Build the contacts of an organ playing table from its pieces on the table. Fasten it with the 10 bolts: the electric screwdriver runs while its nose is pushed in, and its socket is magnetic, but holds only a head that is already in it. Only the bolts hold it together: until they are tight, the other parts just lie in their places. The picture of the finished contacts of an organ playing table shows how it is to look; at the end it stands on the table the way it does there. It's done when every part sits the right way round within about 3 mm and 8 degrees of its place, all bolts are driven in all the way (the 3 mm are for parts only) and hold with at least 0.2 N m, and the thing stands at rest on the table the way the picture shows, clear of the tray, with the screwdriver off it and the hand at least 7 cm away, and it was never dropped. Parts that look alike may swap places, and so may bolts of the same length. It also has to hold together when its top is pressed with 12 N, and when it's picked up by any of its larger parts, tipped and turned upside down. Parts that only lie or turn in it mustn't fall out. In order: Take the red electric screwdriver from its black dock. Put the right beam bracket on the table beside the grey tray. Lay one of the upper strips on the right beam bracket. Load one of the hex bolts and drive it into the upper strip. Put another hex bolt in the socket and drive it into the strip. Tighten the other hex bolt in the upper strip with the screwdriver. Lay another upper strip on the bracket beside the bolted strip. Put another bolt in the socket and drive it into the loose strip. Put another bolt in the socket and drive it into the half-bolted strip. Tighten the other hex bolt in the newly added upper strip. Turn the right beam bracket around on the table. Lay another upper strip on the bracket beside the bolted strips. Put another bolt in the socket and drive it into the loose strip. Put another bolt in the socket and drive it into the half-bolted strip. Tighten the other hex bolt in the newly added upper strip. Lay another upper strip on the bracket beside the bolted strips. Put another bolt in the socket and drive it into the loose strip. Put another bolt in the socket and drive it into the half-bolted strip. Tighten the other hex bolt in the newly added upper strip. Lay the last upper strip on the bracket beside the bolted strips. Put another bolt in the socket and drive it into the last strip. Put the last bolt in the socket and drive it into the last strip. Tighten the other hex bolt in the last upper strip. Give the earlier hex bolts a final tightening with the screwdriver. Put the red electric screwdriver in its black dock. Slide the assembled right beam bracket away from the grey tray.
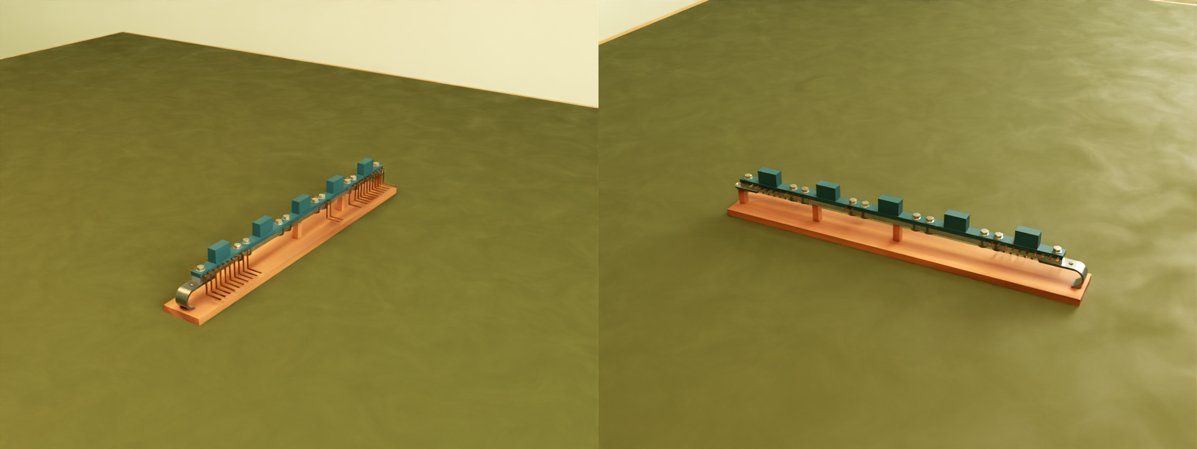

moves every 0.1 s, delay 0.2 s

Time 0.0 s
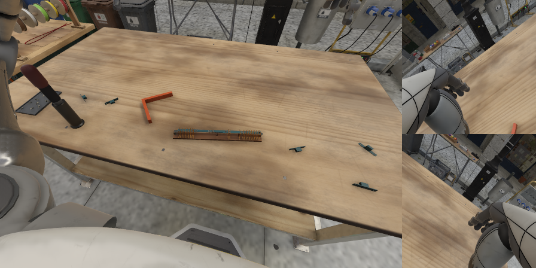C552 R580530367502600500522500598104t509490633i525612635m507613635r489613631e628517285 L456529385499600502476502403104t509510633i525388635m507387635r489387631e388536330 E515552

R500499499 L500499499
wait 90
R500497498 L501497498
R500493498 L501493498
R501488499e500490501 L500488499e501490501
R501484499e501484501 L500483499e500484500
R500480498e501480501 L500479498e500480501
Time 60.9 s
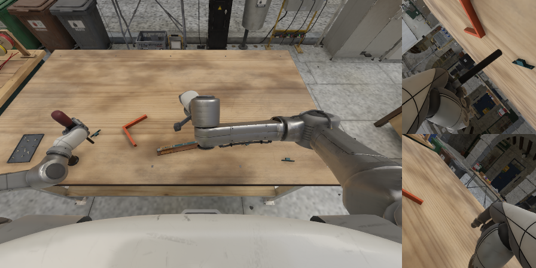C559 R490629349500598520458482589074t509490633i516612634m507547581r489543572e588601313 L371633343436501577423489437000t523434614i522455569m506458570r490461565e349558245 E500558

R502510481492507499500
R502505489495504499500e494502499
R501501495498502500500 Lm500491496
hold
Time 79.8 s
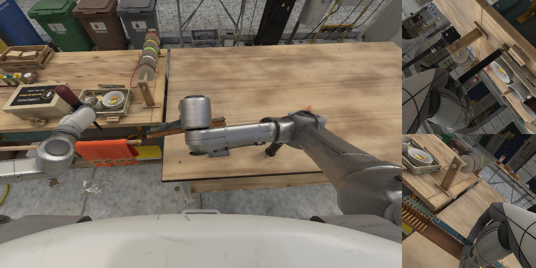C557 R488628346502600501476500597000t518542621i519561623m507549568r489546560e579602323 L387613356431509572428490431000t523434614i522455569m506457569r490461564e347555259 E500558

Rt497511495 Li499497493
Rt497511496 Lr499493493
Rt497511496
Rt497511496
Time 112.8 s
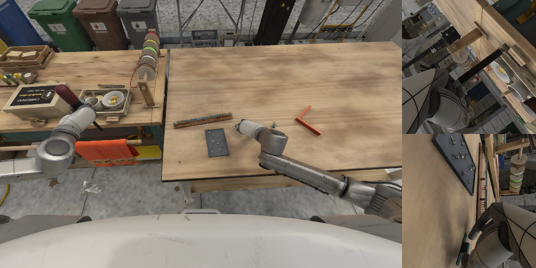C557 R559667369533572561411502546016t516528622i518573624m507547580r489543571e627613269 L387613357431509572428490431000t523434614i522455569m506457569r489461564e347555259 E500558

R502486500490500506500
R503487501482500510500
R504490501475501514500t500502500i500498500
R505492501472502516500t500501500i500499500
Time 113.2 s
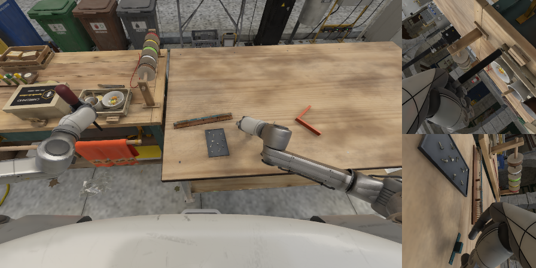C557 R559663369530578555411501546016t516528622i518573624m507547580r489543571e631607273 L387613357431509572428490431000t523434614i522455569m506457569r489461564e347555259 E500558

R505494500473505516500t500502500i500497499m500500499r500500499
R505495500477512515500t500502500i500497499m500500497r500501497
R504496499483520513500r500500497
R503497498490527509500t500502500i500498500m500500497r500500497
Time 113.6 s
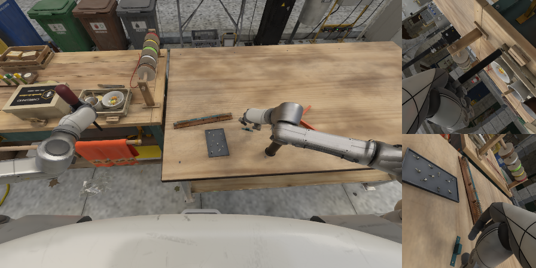C557 R560661368512597521413500549014t516529622i518572624m507547580r489543571e637588287 L387613356431509572428490431000t523434614i522455569m506457569r489461564e347555259 E500558

R503498497495532505500t500502500i500498500r500500498
R502499497498534502500m500500498 Lm500492496
R501500498500535500500t500502500i500498500
R501500498501535499500t500501500i500501500m499500505r500500505e477538487
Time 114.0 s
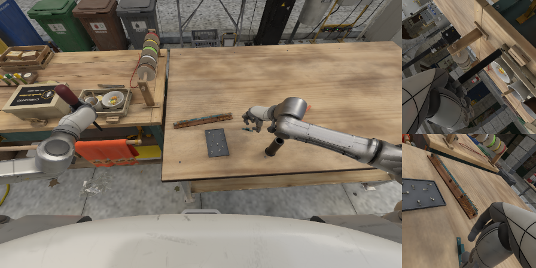C557 R560660366501600501437500578010t517532622i518569623m507547576r489544567e636592284 L387613356431509572428490431000t523434614i522455569m506457569r489461564e347554259 E500558

R501500498501535499500
R501500498501535499500m500500502
R501501497501535498500m500501501r500500501 Li499497495
R501501498500534498500e466528505
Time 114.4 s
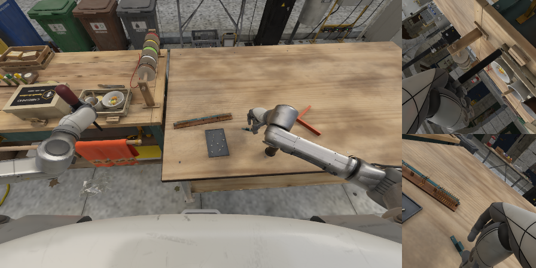C557 R561660366500600500485500599009t517533622i518569623m507546579r489544570e628608278 L387613356431509572428490431000t523434614i522455569m506457569r489461564e347555259 E500558

R500501498500530498500
R500500499501523498500m500500501
R501500499501515499500
R501500499500507499500
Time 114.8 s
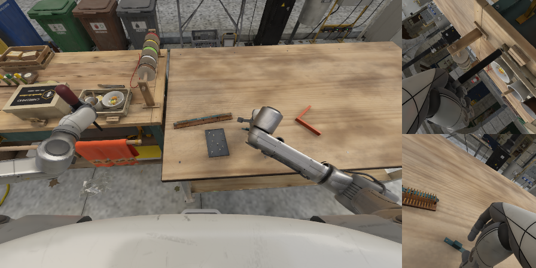C557 R562661365501600499534501594009t517533622i518570623m507547579r489544571e614620278 L387613357431509572428490431000t523434614i522455569m506457569r489461564e347555259 E500558

hold
hold
hold
Li500498495
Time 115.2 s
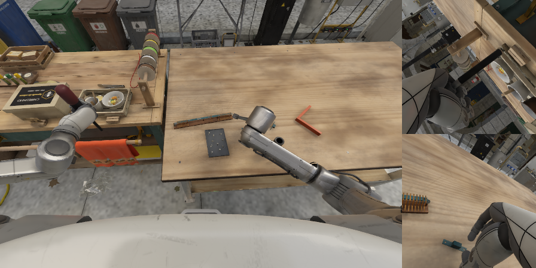C557 R562661365501600499546500589009t517533622i518570623m507547580r489544571e610623279 L387613356431509572428490431000t523434614i522455569m506457569r489461564e347555259 E500558

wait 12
R501501500500498500500
R500502501500496500500t500503499i500497499m500500499r500500498
R499505503500493500500t500505499i500496499m500500496r500500497 Li500497495
R497508505500489500500r500500497
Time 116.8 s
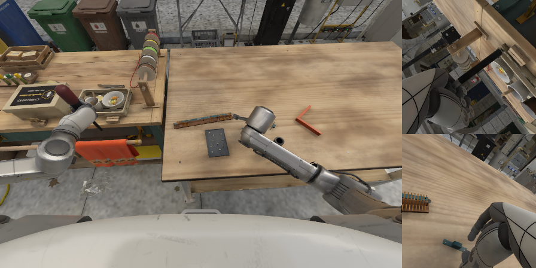C557 R562661365502600499544500590009t517533622i518570623m507547580r489544571e610623279 L387613356431509572428490431000t523434614i522455569m506457569r489461564e347555259 E500558

R497509505500488501500t500503499i500497499m500500497r500500497
R499508504501490501500t500497501i500501501m500500502r500500503
R500507502501494500500t499496501e506495501
R500506500500497500500
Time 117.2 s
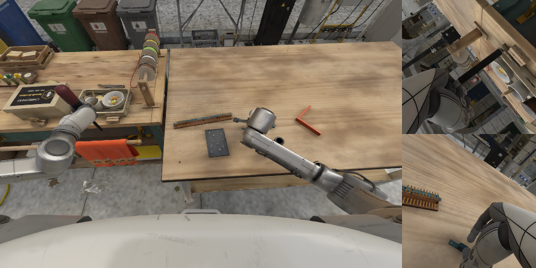C557 R560665368502600499530500595002t518538621i519566622m507547576r489544568e612622279 L387613356431509572428490431000t523434614i522455569m506457569r489461564e347555259 E500558

R501505500m500500502r500500501
R501505500m500500502
R501503499
R501502498
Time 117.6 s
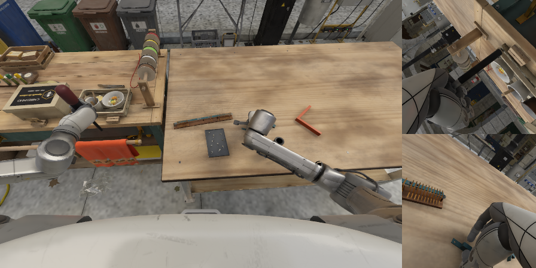C557 R560668368502600499526500596007t517534622i518568623m507547579r489544572e614620279 L387613356431509572428490431000t523434614i522455569m506457569r489461564e347555259 E500558

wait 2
Rt500502500i500498500
Rt501504500i500496500
Ri500495500
Rt501505500i501495500
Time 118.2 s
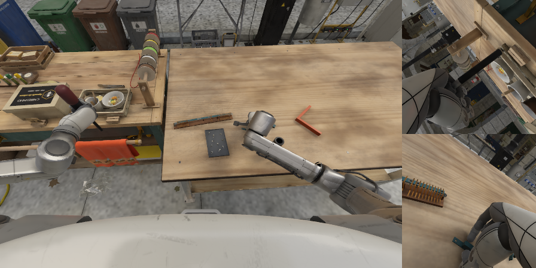C557 R560669368502600499526500596007t517534622i518567623m507547580r489544572e613621279 L387613356431509572428490431000t523434614i522455569m506457569r489461564e347555259 E500558

Rt501504500i501495500
Rt501504500i501495500
Rt500501500i500498500
Rt500502499i500498498m500500499r500500499
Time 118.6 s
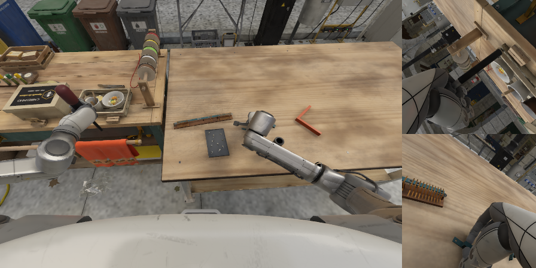C557 R560669368502600499526500596000t518539622i519562624m507547580r489544572e613621279 L387613356431509572428490431000t523434614i522455569m506457569r489461564e347555259 E500558

Rt500505498i500496497m500500497r500500497
Rt500505498m500500496
Rt500505499r500500497
Rt500504499i501496499m500500497r500500497
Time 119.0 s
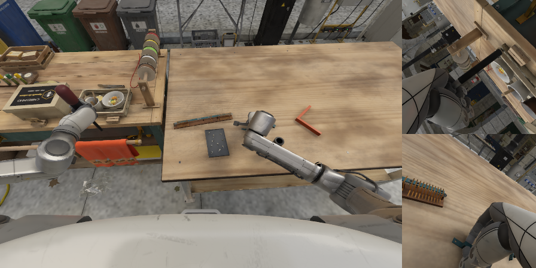C557 R560669368502600499526500596000t518540622i519561623m507547579r489544571e613621279 L387613356431509572428490431000t523434614i522455569m506457569r489461564e347555259 E500558

Rt500504499m500500497r500500497
Rm500500497r500500497
Rt500504499m500500497r500501497
Rt500504499i500495498m500500497r500501497
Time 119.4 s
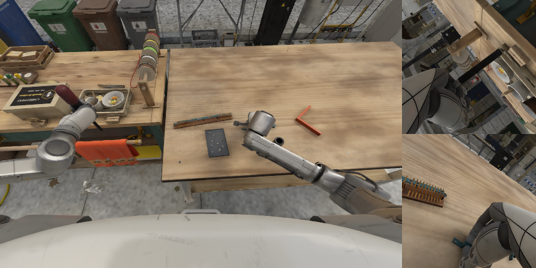C557 R560669368502600499526500596000t518541622i519561624m507547575r489544567e613621279 L387613356431509572428490431000t523434614i522455569m506457569r489461564e347555259 E500558

Rt500504499
Rm500501498r500501498
hold
Rt500504498m500501499
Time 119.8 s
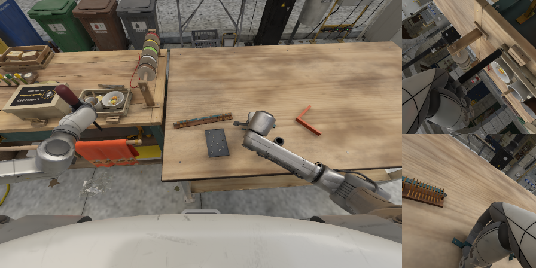C557 R560669368502600499526500596000t518540622i519560624m507547571r489545563e613621279 L387613356431509572428490431000t523434614i522455569m506457569r489461564e347555259 E500558

Rt500504498
hold
Rt500504499
Rt500504499
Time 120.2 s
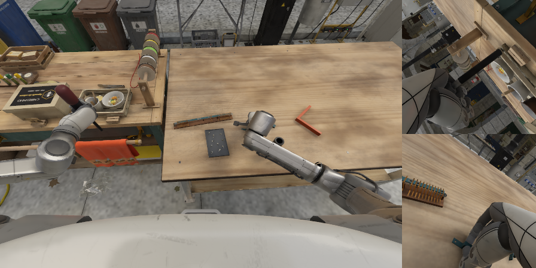C557 R560669368502600499526500596000t518540622i519560624m507548570r489546562e613621279 L387613356431509572428490431000t523434614i522455569m506457569r489461564e347555259 E500558

R500497499t500504499
R500495499t500505499
R501492500t500505499
R501490500t500505499
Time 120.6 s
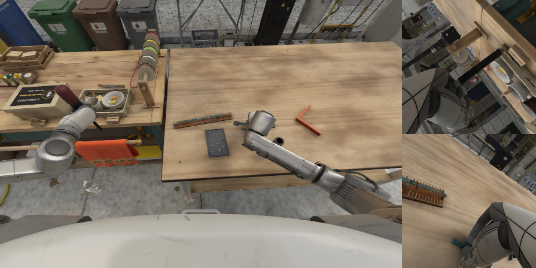C557 R560668368502600499526500596000t518540622i519560624m507548570r489546562e613621279 L387613356431509572428490431000t523434614i522455569m506457569r489461564e347555259 E500558

R501490499t500504498
R501492499t500504498
R501495499t500504498
Rt500504499
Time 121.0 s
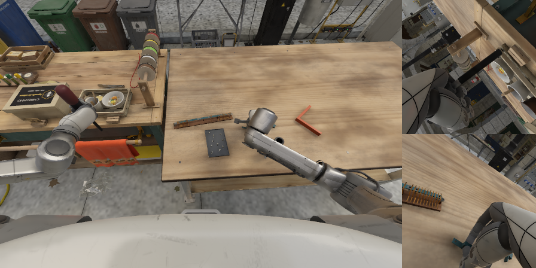C557 R560665368502600499526500596000t518541622i519560624m507548570r489546562e614620279 L387613356431509572428490431000t523434614i522455569m506457569r489461564e347555259 E500558

Rt500504499
R501499500t500504499
Rt500504498
Rt500504498
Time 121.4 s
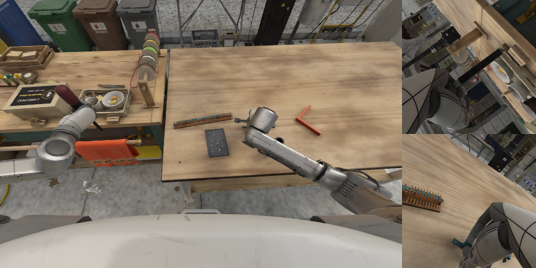C557 R560664368502600499526500596000t518540622i519560624m507548570r489546562e614620280 L387613356431509572428490431000t523434614i522455569m506457569r489461564e347555259 E500558

Rt500504498
Rt500504499
Rt500504499
Rt500504499
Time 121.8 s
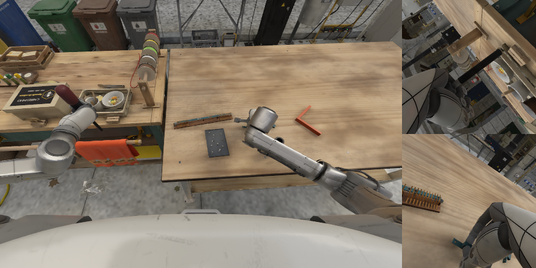C557 R560664368502600499526500596000t518540622i519560624m507548570r489546562e614620280 L387613356431509572428490431000t523434614i522455569m506457569r489461564e347555259 E500558

Rt500504499
Rt499504499
Rt499504499
Rt499505499
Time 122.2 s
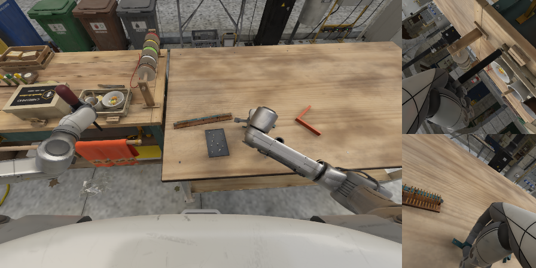C557 R560664368502600499526500596000t518540622i519560624m507548570r489546562e614620280 L387613356431509572428490431000t523434614i522455569m506457569r489461564e347555259 E500558

Rt499505498
Rt499505498
Rt499504498
Rt499504499
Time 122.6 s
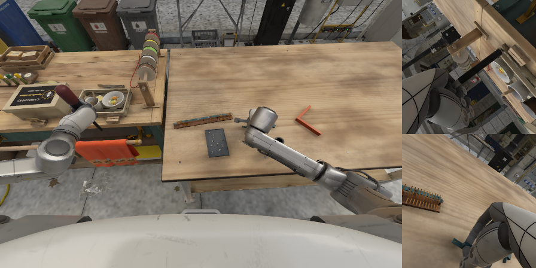C557 R560664368502600499526500596000t518540622i519560624m507548570r489546562e614620280 L387613356431509572428490431000t523434614i522455569m506457569r489461564e347555259 E500558

Rt499504499
Rt499504499
Rt499504498
Rt499504498
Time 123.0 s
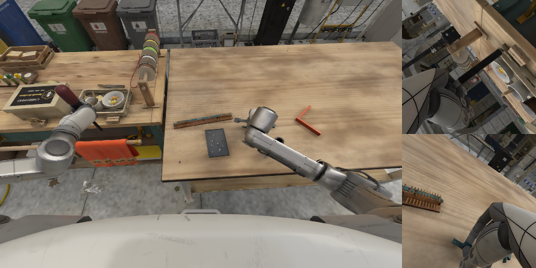C557 R560664368502600499526500596000t518540622i519560624m507548570r489546562e614620280 L387613356431509572428490431000t523434614i522455569m506457569r489461564e347555259 E500558

Rt499504498
Rt499504499
R501498499t499504499
R501495499t499504499
R499490499t499505499
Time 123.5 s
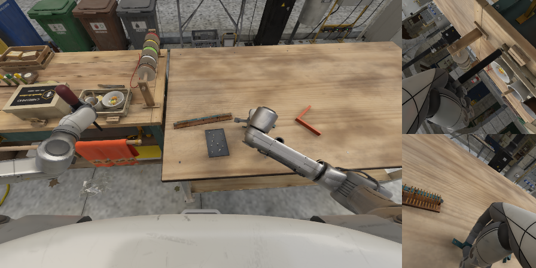C557 R560664368502600499526500596000t518540622i519560624m507548570r489546562e614620280 L387613356431509572428490431000t523434614i522455569m506457569r489461564e347555259 E500558

R494484500500498500500t499505499
R486479501500496500500t499504498
R474478503500494501500t499504498i501495497e491496520 Li501497495
R464481506500492500500t499504498
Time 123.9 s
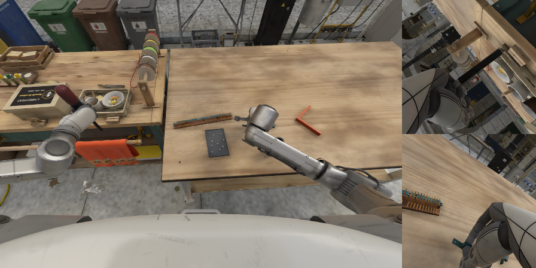C557 R559660368502600499525500597000t518540622i519560624m507548570r489546562e614619281 L387613356431509572428490431000t523434614i522455569m506457569r489461564e347555259 E500558

R456485507500490500500t499504499
R452491506500490500500t499505499i501496498
R451494506500490501500t499505499e471500526 Li500498496
R451496507500490501500t499505499
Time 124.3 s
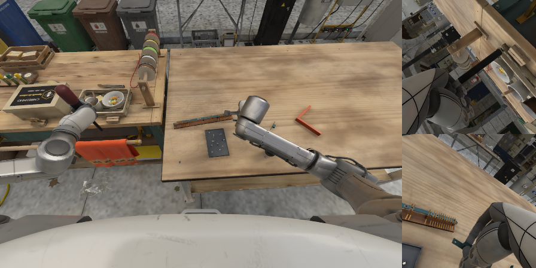C557 R544652371502600500514500599000t518540622i519560623m507548570r489546562e607618291 L387613356431509572428490431000t523434614i523455568m506457569r489461564e347555259 E500558

R451499507500490500500t499504499
R451502507500491500500t499504499 Li499498495m500492495
R451504507500491501500t499504498e467497519
R452506507501490501500t499505498
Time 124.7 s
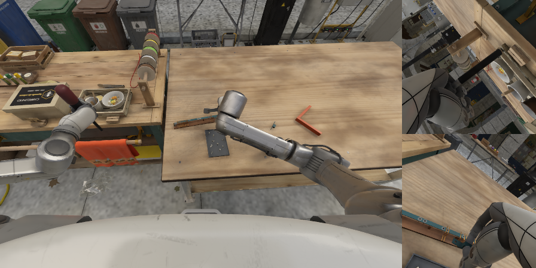C557 R522651374503600500499500600000t518540622i519560623m507548570r489546562e594619301 L387613356431509572428490431000t523434614i523455569m506457569r489461564e347555259 E500558

R455510507501490501500t499505498
R462513505500492501500t499504499
R474512503500494501500t499504499
R486510501t499504499 Lm500492496
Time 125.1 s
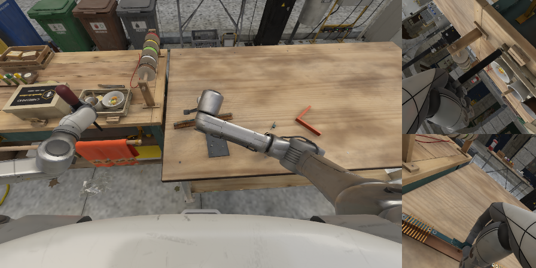C557 R501654378503600500484500599000t518540622i519560623m507548570r489546562e579618308 L387613356431509571428490431000t523434614i522455568m506457569r489461564e347555259 E500558

R496506500501499501500t499504499
R500503499t499504498e501499501
R501503499t499505498
R501502500t499505498
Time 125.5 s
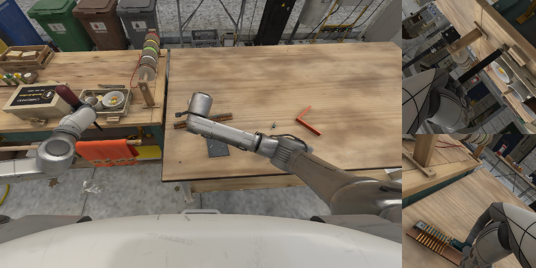C557 R493659379503600500479501598000t518540622i519560623m507548570r489546562e574618309 L387613356431509572428490431000t523434614i522455568m506457569r489461564e347555259 E500558

Rt499504499
R501499499t499504499
Rt499504499 Lm500491496
Rt499505499
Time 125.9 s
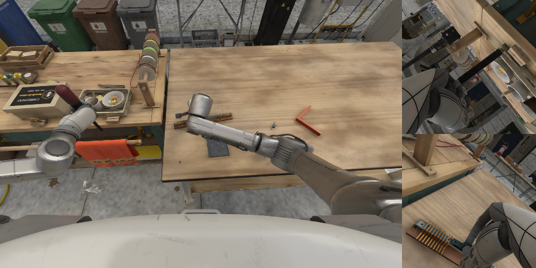C557 R492660379502600500479500598000t518540622i519560623m507548570r489546562e574618310 L387613356431509572428490431000t523434614i522455568m506457569r489461564e347555259 E500558

Rt499505498
Rt499505498
Rt499504498
Rt499504499
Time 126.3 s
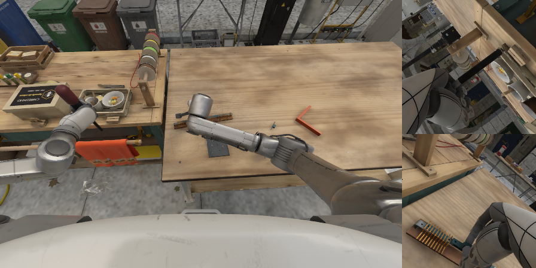C557 R493660379502600500479500598000t518540622i519560623m507548570r489546562e574618310 L387613356431509572428490431000t523434614i522455568m506457569r489461564e347555259 E500558

Rt499504499 Li500497496
Rt499504499
Rt499505498
Rt499505498
